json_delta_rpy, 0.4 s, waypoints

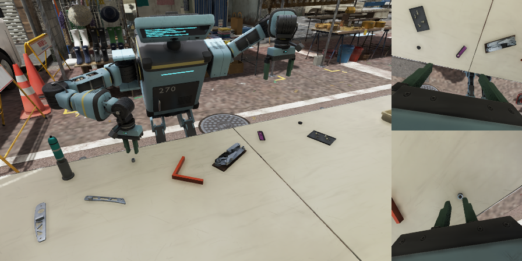R 413 -292 829, 0 -1 -100, -49 -87 1, 28. L 443 395 1089, 0 0 -100, 0 -100 0, 110. Base. Camera 1262 -266 1413, -81 26 -52, 32 95 -3

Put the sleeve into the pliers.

{"right": {"position": {"x": -2.1, "y": -9.1, "z": -17.4}, "rotation": {"roll": 0.1, "pitch": 0.1, "yaw": -1.0}}, "left": {"position": {"x": 0.1, "y": 0.2, "z": -0.2}}}
